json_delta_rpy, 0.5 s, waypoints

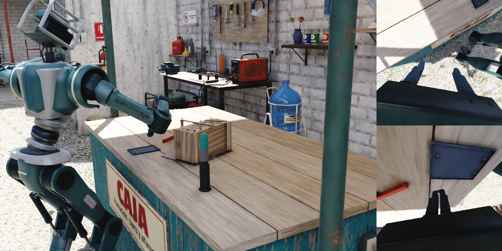R 463 -167 73, 7 51 -86, -99 14 0, 6. L 391 324 273, 11 -32 -94, -94 -34 0, 69. Base. Camera -1024 -1475 599, 79 56 -24, 57 -82 -3

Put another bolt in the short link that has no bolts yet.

{"right": {"position": {"x": 3.7, "y": -53.3, "z": 74.9}, "rotation": {"roll": -24.3, "pitch": 3.2, "yaw": 23.7}, "grip": 0.00}, "left": {"position": {"x": 0.1, "y": 0.0, "z": 0.6}}, "base": {"forward": 0.1, "left": 0.1, "turn_left": 0.0}}
